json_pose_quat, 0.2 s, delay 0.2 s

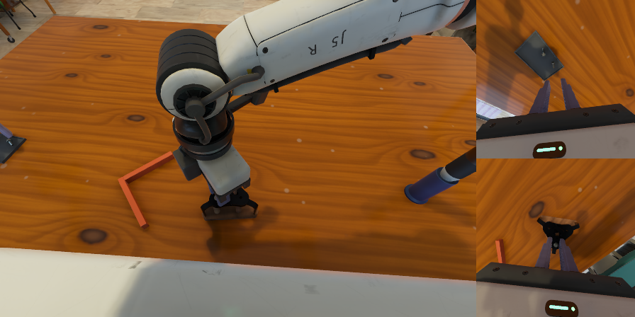R 306 51 70, 1 -2 -100, -80 -60 0, 19. L 419 588 59, -15 -19 -97, 79 -62 0, 29. Base. Head 4 57. Camera 140 5 451, 54 4 -84, 6 -100 0
{"right": {"position": [0.306, 0.051, 0.070], "rotation": [0.006, 0.893, -0.449, 0.006], "gripper": 0.019}, "left": {"position": [0.419, 0.588, 0.059], "rotation": [0.053, 0.893, 0.433, -0.107], "gripper": 0.029}, "base": [0.000, 0.000, 0.000], "head": [0.064, 0.994]}

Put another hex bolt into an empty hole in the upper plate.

{"right": {"position": [0.306, 0.051, 0.071], "rotation": [0.005, 0.893, -0.449, 0.006]}, "left": {"position": [0.418, 0.588, 0.059]}}
